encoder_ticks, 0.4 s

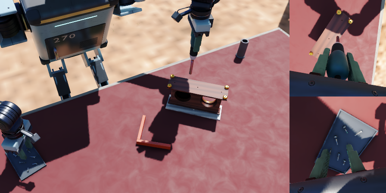R joints 105 63 -84 110 -99 85 -7, 475 -331 806, -1 0 -100, 81 -59 -1, 37. L joints 145 55 -90 95 106 -109 -67, 499 336 1077, 0 0 -100, -95 33 0, 34. Torso joints 359. Base. Camera 1166 -195 1727, -60 30 -74, 44 90 0
3247,2763,1087,3298,924,3014,1970,37,3698,2679,1026,3130,3256,811,1289,34,359,0,0,2048

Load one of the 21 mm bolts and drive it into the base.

3234,2760,1081,3295,909,3003,1983,6,3712,2575,1010,3089,3284,834,1661,0,360,0,0,2048
